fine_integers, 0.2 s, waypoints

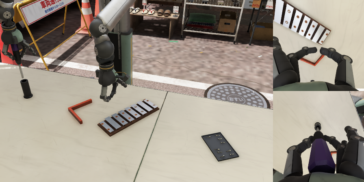R 572 -257 245, -12 -12 -99, -84 53 4, 22, tips 0 -20 144, 23 77 145, 0 19 146, -23 78 145. L 659 270 159, 0 6 -100, 99 -12 0, 6, tips 0 12 129, 23 -102 129, 0 -11 131, -23 -101 131. Base. Camera 1500 641 808, -80 -24 -56, -29 96 1
57166,-25723,24525,14401,-26058,662,2153,0,-1981,14355,2303,7741,14479,0,1942,14567,-2303,7783,14538,65902,27031,15946,-23192,-20540,-635,591,0,1245,12873,2303,-10238,12926,0,-1117,13063,-2303,-10089,13076,0,0,0

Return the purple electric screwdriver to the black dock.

57175,-25667,24033,14348,-26237,539,633,0,325,13321,2303,7747,14474,0,-1602,12729,-2303,7778,14542,65882,27097,15948,-23157,-20617,-656,615,0,1269,12884,2303,-10241,12923,0,-1124,13056,-2303,-10335,12840,-1,13,1
